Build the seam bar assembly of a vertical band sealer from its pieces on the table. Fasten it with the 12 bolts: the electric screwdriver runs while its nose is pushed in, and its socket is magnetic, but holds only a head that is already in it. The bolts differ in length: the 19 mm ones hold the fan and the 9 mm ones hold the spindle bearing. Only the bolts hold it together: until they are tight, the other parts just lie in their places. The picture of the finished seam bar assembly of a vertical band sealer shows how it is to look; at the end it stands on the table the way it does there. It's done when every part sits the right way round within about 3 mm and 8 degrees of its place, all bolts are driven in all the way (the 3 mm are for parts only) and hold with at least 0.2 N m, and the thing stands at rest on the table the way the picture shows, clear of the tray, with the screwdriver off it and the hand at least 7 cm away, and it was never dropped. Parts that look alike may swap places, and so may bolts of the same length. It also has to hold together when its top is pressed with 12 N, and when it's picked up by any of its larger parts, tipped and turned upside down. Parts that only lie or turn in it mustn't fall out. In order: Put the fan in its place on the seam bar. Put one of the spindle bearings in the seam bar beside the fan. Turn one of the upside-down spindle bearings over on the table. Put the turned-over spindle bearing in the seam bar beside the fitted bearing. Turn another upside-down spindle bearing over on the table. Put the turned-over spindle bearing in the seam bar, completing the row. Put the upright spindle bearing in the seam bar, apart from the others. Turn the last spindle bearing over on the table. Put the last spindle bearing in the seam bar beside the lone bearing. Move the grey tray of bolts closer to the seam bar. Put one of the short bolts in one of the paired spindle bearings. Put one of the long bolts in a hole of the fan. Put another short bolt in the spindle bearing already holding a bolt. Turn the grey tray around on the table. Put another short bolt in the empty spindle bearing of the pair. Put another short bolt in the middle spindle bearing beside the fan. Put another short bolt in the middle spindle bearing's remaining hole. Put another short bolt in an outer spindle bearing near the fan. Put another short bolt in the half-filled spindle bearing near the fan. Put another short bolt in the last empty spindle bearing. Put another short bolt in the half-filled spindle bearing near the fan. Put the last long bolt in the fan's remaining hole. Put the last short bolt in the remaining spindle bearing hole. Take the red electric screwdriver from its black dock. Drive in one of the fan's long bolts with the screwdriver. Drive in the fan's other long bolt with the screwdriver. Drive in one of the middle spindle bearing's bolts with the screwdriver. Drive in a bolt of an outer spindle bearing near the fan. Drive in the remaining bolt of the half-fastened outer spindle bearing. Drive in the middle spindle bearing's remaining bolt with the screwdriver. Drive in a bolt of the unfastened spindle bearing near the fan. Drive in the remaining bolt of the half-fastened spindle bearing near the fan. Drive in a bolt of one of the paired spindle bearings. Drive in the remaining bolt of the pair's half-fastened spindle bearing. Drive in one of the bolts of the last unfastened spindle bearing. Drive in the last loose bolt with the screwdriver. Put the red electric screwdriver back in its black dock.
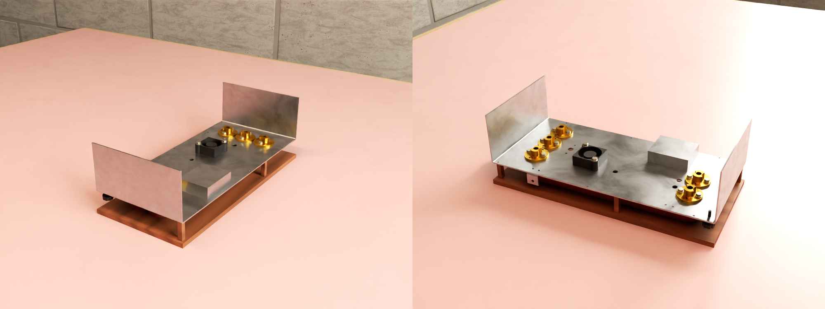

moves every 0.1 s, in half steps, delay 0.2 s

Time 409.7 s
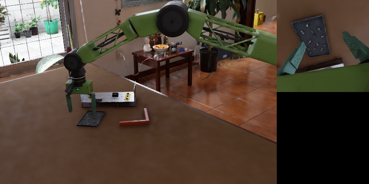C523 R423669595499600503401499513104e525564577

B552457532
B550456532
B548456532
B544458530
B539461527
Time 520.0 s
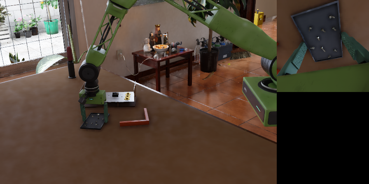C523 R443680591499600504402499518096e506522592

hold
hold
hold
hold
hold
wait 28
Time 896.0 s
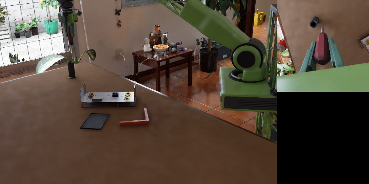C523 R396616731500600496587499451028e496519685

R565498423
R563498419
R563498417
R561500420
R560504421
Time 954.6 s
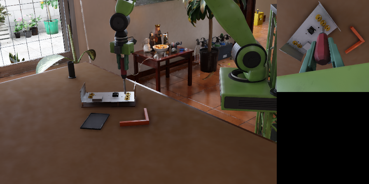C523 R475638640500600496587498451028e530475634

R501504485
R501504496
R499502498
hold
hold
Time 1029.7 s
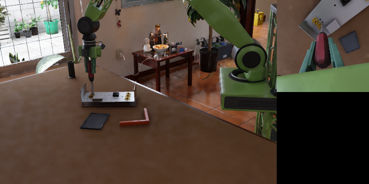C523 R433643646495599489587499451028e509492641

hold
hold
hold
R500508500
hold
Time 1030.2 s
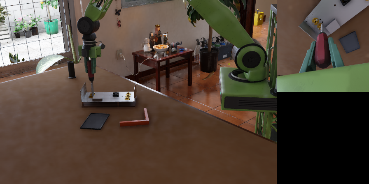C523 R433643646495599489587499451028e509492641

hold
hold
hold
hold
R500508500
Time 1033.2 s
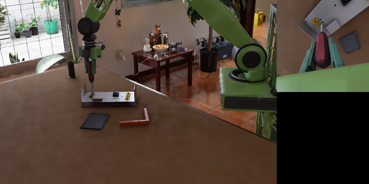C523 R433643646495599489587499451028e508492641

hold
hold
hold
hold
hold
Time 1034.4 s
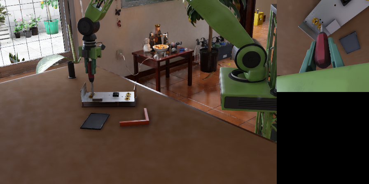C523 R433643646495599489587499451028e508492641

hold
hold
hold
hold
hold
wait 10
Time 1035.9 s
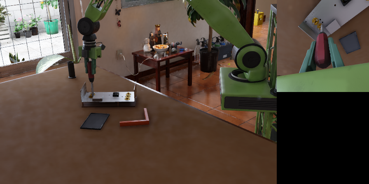C523 R433643646495599489587499451028e508492641

hold
hold
hold
hold
hold
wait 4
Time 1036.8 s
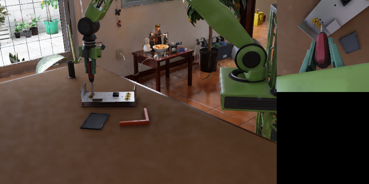C523 R433643646495599489587499451028e508492641

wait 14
R502504499
R502500499
R500492500
R500484500
R500478500
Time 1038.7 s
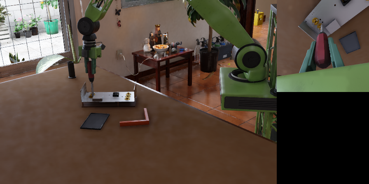C523 R433643646495599489587499451028e508492641

R499476503
R490484501
R482490502
R477498501
R477504501
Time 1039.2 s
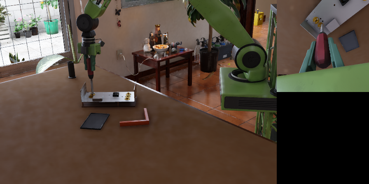C523 R432639646496599489587499451028e510491641

R484504501
R494504500
hold
hold
hold
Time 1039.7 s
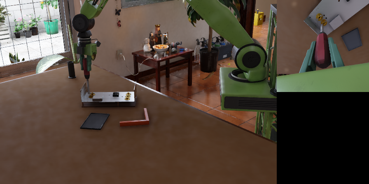C523 R428639647496599489587498451028e508493641

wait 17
R500502500
R500504500
R500506500
R500506500
R500506500
R500506500
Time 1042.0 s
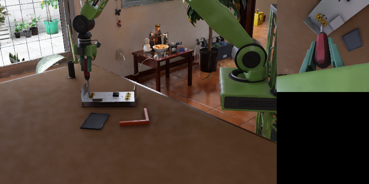C523 R428641647496599489587499451028e507494641

R502504499
R502508499
R502508499
R500510500
R500510500
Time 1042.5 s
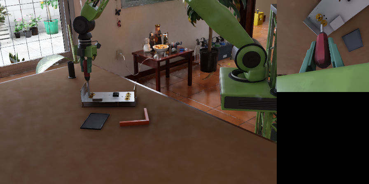C523 R428642647495599489587499451028e506494641

hold
hold
R501510497
hold
hold
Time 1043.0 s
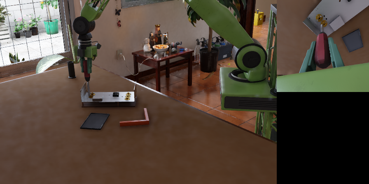C523 R428642646495599489587499451028e506494641

hold
hold
hold
hold
hold
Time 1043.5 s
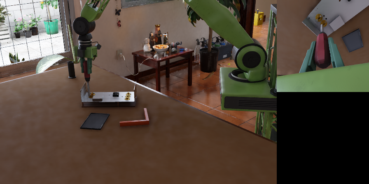C523 R428643647495599489587499451028e506494641

hold
R500508500
hold
hold
hold
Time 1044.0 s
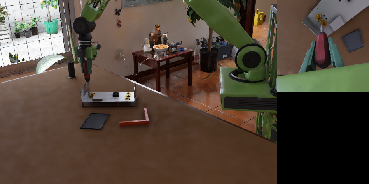C523 R428643647495599489587499451028e506495641

hold
hold
hold
hold
R501506502
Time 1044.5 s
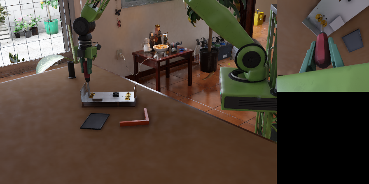C523 R428643647495599489587499451028e506495641

hold
hold
R500508500
hold
hold
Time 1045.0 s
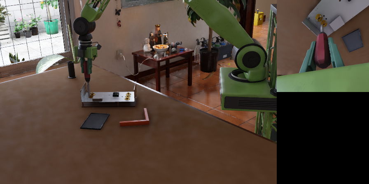C523 R428643647495599489587499451028e506495641

hold
hold
R500508500
hold
hold
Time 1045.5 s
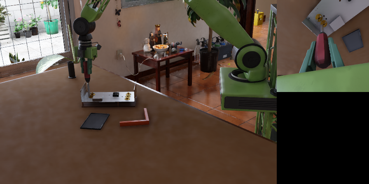C523 R428643647495599489587499451028e506495641

R500506500
hold
hold
hold
hold
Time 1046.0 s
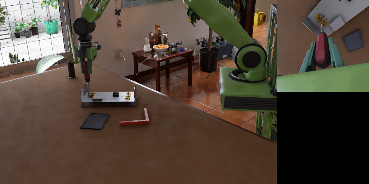C523 R428643647495599489587499451028e506495641

hold
hold
hold
hold
hold
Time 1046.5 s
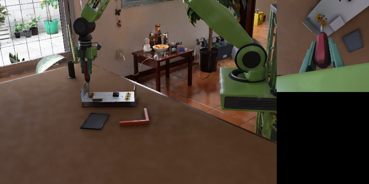C523 R428643647496599489588499452028e506495641

hold
hold
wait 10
R500504500
R500500500
R500490500
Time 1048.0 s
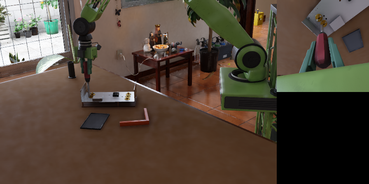C523 R428643647495599489587499451028e506495641

R500482500
R501478502
R499478504
R500486513
R500492523
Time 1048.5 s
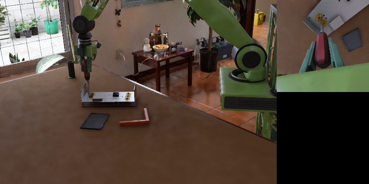C523 R428640647496599489587499451028e508493641

R500496530
R502500531
R503504522
R502504512
hold
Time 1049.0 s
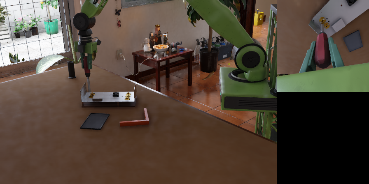C523 R428639653496599489587498451028e508493645

R501500502
hold
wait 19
R500502500
R498504501
R497506499
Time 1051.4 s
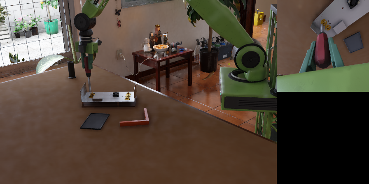C523 R428640654496599489587499451028e508493645

R499506498
R502506499
R501506502
R500504500
R500506500
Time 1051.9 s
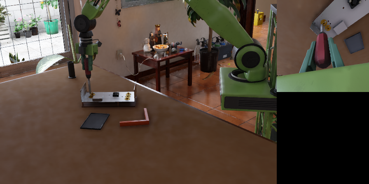C523 R428642654496599489587498451028e507494645

R502508499
R500508500
R500506500
R500508500
hold
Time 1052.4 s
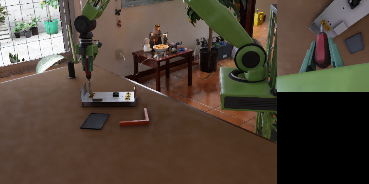C523 R428642654496599489587498451028e506495645

R500506500
hold
hold
R500506500
hold
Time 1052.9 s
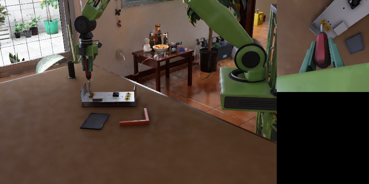C523 R428643654496599489587498451028e506495646

hold
hold
R500506500
hold
hold
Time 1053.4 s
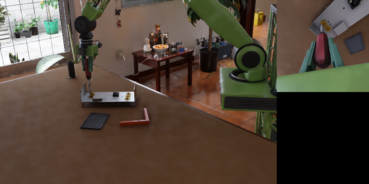C523 R428643654496599489587498451028e506495646

R500508500
hold
hold
hold
hold
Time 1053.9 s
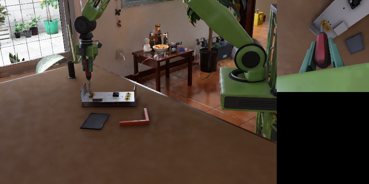C523 R428643654496599489587498451028e506495646

hold
hold
hold
R502508499
hold
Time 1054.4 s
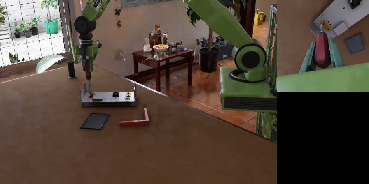C523 R428643654496599489587498451028e506495646

R499506498
hold
R500506500
hold
hold
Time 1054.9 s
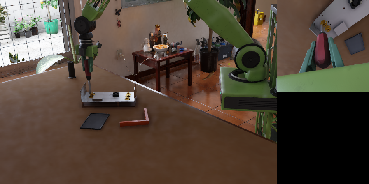C523 R428643654496599489587499451028e506495645

R500508500
hold
hold
hold
hold
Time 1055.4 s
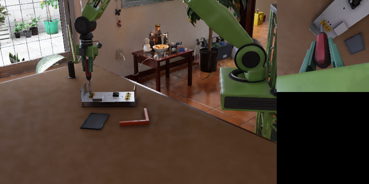C523 R428643654496599489588498452028e506495646

R500508500
hold
hold
hold
hold
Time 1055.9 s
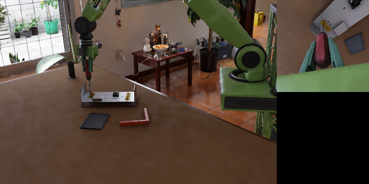C523 R428644654496599489587498451028e506495646

hold
hold
hold
R500504500
R500500500
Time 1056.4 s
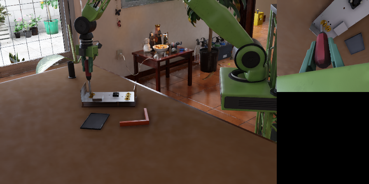C523 R428644654496599489587498451028e506495646

R500494500
R500488500
R500482500
R503474501
R507480502
